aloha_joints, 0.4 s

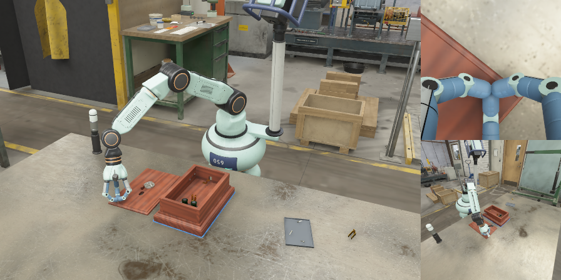R joints 28 46 74 32 46 33, 579 -230 16, 26 21 -94, 17 -97 -17, 1, tips 0 -8 132, 8 5 132, -7 4 133. Torso joints 180. Base. Camera 1561 565 907, -82 -34 -45, -39 92 2
[0.481, 0.805, 1.293, 0.558, 0.809, 0.579, 0.01, 0.000, -0.008, 0.132, 0.008, 0.005, 0.132, -0.007, 0.004, 0.133, 0.180, 0.000, 0.000, 0.000]

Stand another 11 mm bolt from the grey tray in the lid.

[0.482, 0.808, 1.293, 0.564, 0.808, 0.573, 0.10, 0.000, -0.014, 0.132, 0.012, 0.007, 0.132, -0.015, 0.009, 0.133, 0.180, 0.000, 0.000, 0.000]
